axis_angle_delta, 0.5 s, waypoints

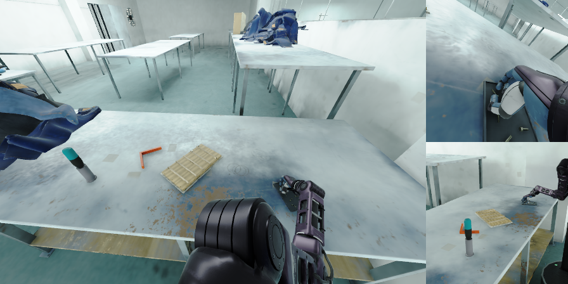R -98 -593 2, 24 -7 -97, 10 -99 10, 6, tips 15 26 90, 15 53 91, 5 36 62, -8 34 55, -18 33 49. Base. Head -70 39. Camera 77 -83 640, 26 -73 -63, -94 -33 0

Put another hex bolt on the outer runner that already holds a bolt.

position: 0.0 0.0 -0.1; gripper: 0.0; thumb: -0.1 0.5 0.0; index: 0.1 -0.8 0.0; middle: 0.0 0.0 0.0; ring: 0.0 0.0 0.0; little: 0.0 0.0 0.0
base: 0.0 0.0 0.0
head: 0.1 0.0
